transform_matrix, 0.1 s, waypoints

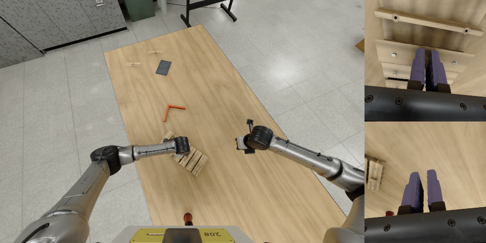R 342 -301 949, 1 0 -100, 0 -100 0, 10. L 336 1 810, -1 0 -100, 81 -59 0, 7. Base. Head 0 69. Camera 216 0 1612, 37 0 -93, 0 -100 0
right matrix: 1.000 0.004 0.006 0.342 0.004 -1.000 0.002 -0.301 0.006 -0.001 -1.000 0.949; gripper: 0.010
left matrix: 0.589 0.808 -0.007 0.336 0.808 -0.589 -0.004 0.001 -0.007 -0.003 -1.000 0.810; gripper: 0.007
base: 0.000 0.000 0.000
head: 0.000 1.196

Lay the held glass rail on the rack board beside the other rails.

right matrix: 1.000 0.008 0.008 0.342 0.008 -1.000 0.005 -0.300 0.008 -0.005 -1.000 0.949
left matrix: 0.589 0.808 0.002 0.336 0.808 -0.589 0.005 0.001 0.005 -0.002 -1.000 0.809; gripper: 0.000
base: -0.001 0.000 -0.001
head: 0.009 1.196
